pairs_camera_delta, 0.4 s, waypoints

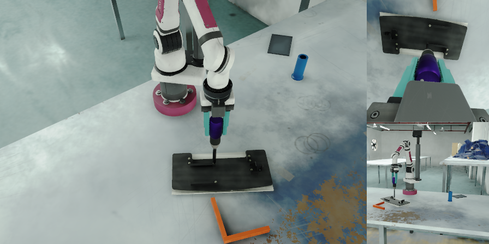R 90 24 840, 5 67 74, -100 6 2, 37. Camera 857, -6 -65 -76

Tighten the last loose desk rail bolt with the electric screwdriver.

position x=+0 y=+1 z=+2 rotation rx=+0.3 ry=+0.7 rz=+0.0 grip=-37
